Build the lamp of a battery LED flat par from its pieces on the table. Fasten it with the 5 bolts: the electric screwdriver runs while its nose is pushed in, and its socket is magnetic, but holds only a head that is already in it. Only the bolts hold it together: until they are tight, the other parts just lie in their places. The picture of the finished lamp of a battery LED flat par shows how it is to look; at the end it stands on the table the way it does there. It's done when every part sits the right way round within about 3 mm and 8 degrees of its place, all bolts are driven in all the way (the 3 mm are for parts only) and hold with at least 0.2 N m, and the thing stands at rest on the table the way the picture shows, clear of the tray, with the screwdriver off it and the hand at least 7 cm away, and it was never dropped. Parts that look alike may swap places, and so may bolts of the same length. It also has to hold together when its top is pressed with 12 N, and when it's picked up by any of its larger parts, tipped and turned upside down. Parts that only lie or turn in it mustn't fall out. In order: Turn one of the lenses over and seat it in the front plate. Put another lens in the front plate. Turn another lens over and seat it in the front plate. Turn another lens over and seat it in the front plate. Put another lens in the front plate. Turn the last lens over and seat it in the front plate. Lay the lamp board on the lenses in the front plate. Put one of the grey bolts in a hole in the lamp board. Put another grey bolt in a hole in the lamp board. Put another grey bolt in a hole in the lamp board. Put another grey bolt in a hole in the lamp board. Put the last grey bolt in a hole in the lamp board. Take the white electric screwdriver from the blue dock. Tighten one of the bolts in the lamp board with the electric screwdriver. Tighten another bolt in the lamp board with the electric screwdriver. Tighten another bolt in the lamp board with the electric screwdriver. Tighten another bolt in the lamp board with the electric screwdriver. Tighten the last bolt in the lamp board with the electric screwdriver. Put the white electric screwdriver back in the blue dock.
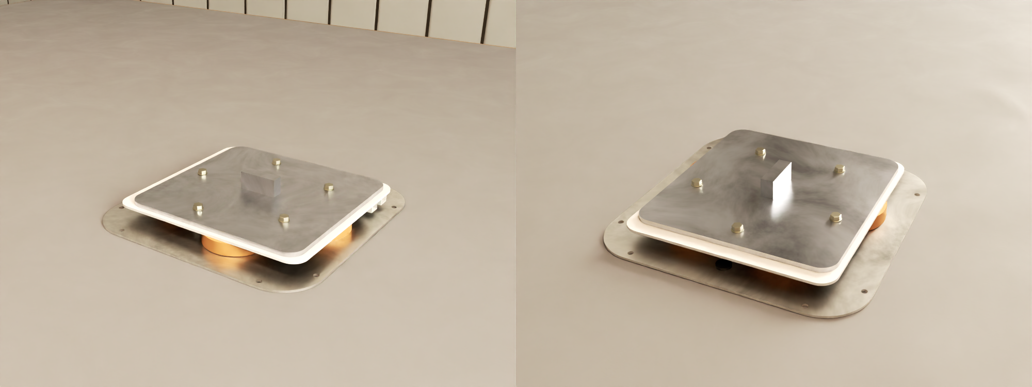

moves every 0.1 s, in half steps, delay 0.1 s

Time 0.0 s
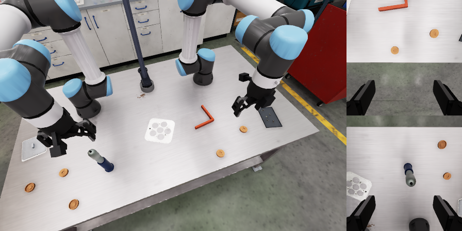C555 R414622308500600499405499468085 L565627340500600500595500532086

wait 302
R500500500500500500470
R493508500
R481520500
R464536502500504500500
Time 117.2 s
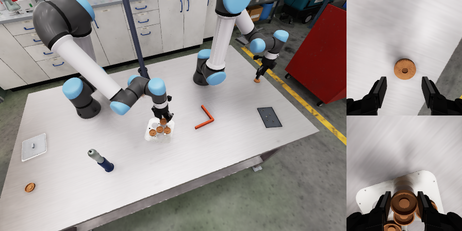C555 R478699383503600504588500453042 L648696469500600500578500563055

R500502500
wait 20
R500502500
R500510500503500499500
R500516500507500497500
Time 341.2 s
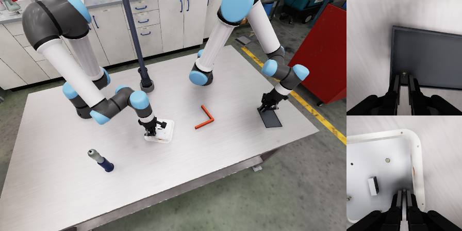C555 R464700360509600496471499404005 L633703400475597495519499402012

L500504500
L500500500
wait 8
L500502500500500500488
hold
hold
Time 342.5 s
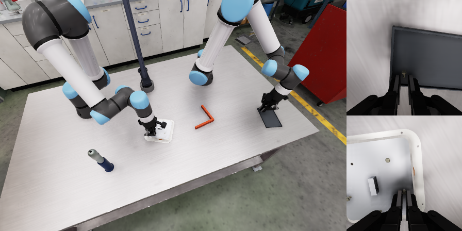C555 R464700360509600496471499404005 L633703400476597495519499402004

hold
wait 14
R500500500500500500514 L500496500
R500500500500500500513 L498480499
L493462496
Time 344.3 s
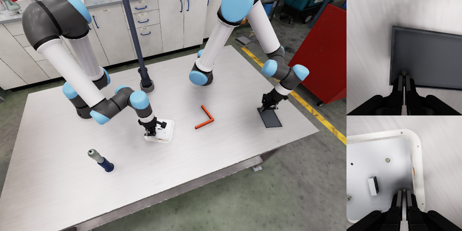C555 R464700360509600496471499404006 L633703400476597495519499402002

L475450487502496501500
R500496500 L459452480504492505500
R500480500 L447468475508484507500
R508464498500500500495 L443488475511478509500
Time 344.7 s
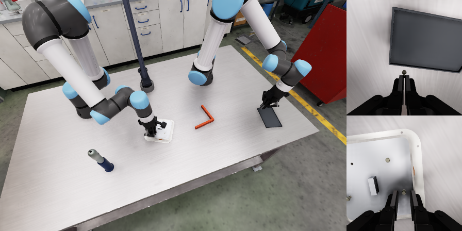C555 R464700360509600496471499404019 L628694398475597495522501402002

R526448495 L442496476513474510500
R546442490 L444500477514470511500
R565442486 L450500479514468511500
R576448483 L455500482516470512500
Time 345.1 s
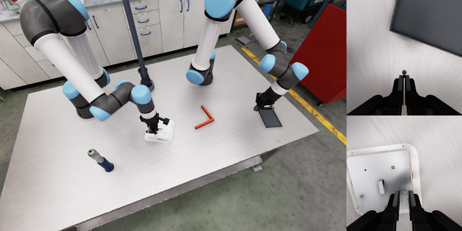C555 R469690359509600496472499404014 L615692392469595499540512409002

R583448483 L457500483516470512500
R580452483 L455500482516470512500
R576468487 L456500480517470510500
R567488487 L456500480520470510500
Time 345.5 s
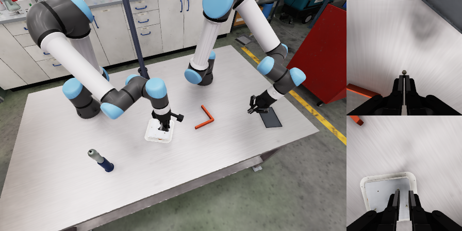C555 R486678356508600496471499404014 L605692388461592502559526423002

R554512488 L458500481520472510500
R542524488 L458500481520472510500
R529528492 L457500483520472510500
R518522494 L455500482520472510500
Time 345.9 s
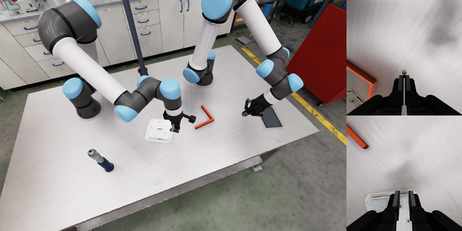C555 R499679353508600496471499404014 L596692384454588506571541443002

R508512498 L456498480521472508500
L458500481521472508500
L456500480521472508500
L458500481521474508500
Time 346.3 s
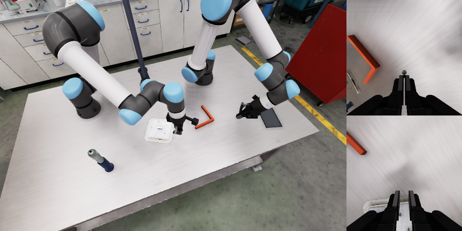C555 R501682353509600496471499404014 L586692379447584510578553467002

L456498480524474507500
L456500480524474507500
L455500482524474507500
L458500481524474507500
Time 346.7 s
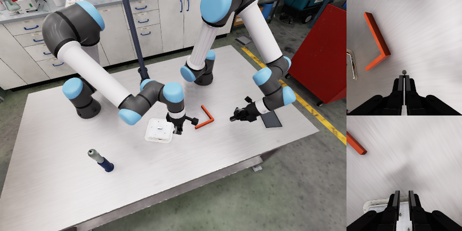C555 R501682353509600496471499404014 L576692375440579513579561493002

L456498480526476507500
L456498480526476507500
L456500480526476507500
L458500481526476507500
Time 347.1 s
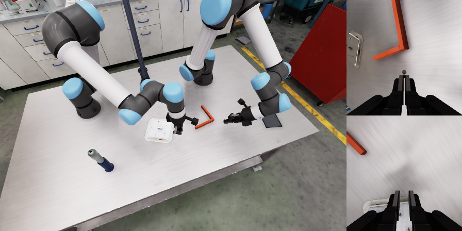C555 R501682353509600496471499404014 L566691371434573516575563520002

L458500481527478505500
L456498480527478505500
L456498480527478505500
L458498481527478505500
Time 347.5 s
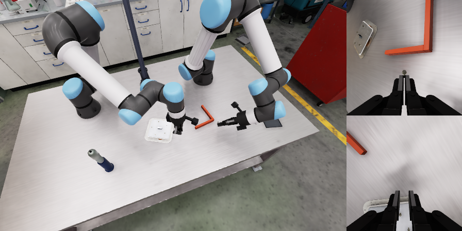C555 R501682353509600496471499404014 L557691366428567519567559546002

L457500483530478504500
L457500483530480504500
L455498482528480503500
L456498480528480503500
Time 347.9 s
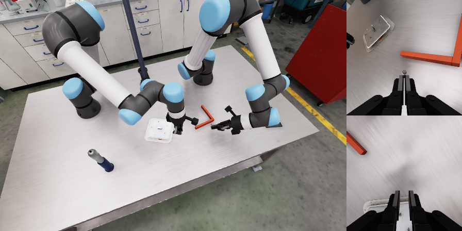C555 R501682353509600496471499404014 L547691362423560521556547568002

L458498481530482504500
L456498480532482505500
L456500480533482504500
L454500479531482503500
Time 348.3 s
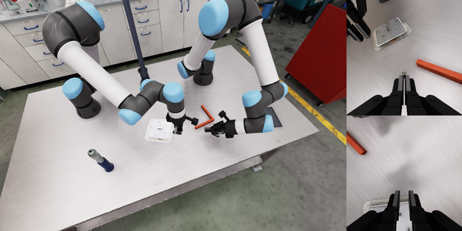C555 R501682353509600496471499404014 L537691358418553523544531584002

L450500479531484503500
L445500478528486503500
L439500477527488502500
L434498478522488502500
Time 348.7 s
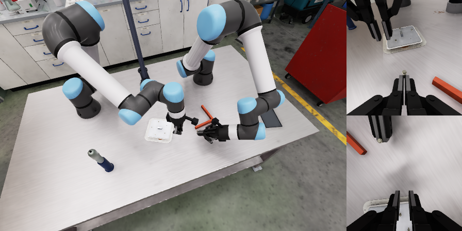C555 R501682353509600496471499404014 L526691353415546525533510594002

L432500489512492503500
L434500500
L450500505500498500500
L468498506
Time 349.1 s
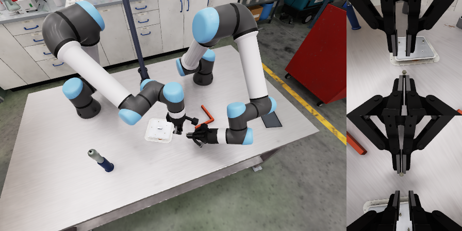C555 R501682353509600496471499404014 L511691350413541526528500596002

L484500504
hold
hold
hold
